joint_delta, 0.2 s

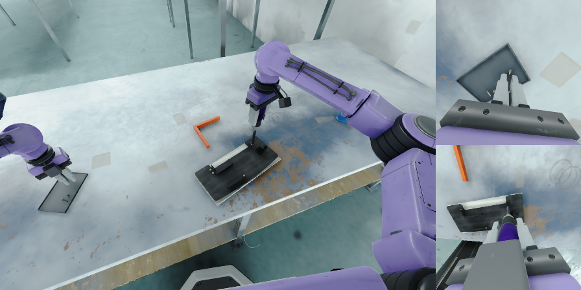R joints 90 40 98 83 -51 -120 53, 579 -208 180, 2 0 -100, 50 -86 0, 37. L joints 118 57 30 79 -43 -72 -121, 519 465 30, -4 -2 -100, 55 -84 0, 10. Torso joints 685. Base. Camera 126 -10 635, 61 -8 -79, -14 -99 0

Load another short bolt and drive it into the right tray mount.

R500502502503499502500464 L489497501497497513496500 B500500500
